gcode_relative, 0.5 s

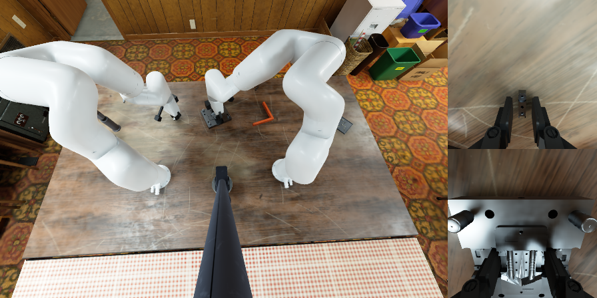R 416 15 33, -1 0 -100, -92 -38 0, 57. L 417 262 33, 0 0 -100, 60 80 0, 24. Camera -104 -3 782, 36 -2 -93, -5 -100 0

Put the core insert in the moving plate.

T2 G91 G1 X0.3 Y0.0 Z-1.3 A0.0 B0.0 C0.0 S0.5
